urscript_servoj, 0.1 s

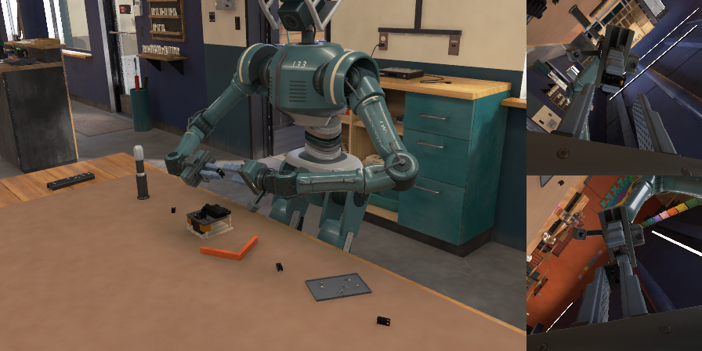R joints 33 36 -57 90 145 -56 115, 396 1 222, -15 99 5, -81 -15 57, 13. L joints 19 50 -47 111 137 -36 -147, 384 51 231, 15 -99 -6, 58 4 82, 42. Torso joints 457. Base. Camera 1211 1233 722, -59 -74 -33, -77 63 -3
servoj([0.5732, 0.6273, -0.9951, 1.5747, 2.5307, -0.9776, 2.0032]) # right
rq_move(224) # right
servoj([0.3333, 0.8734, -0.8134, 1.9301, 2.3867, -0.6290, -2.5591]) # left
rq_move(157) # left
set_torso([0.457])
set_base([0.000, 0.000, 0.0000])

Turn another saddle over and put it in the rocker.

rq_move(254) # right
servoj([0.3335, 0.8639, -0.8152, 1.9259, 2.3841, -0.6278, -2.5608]) # left
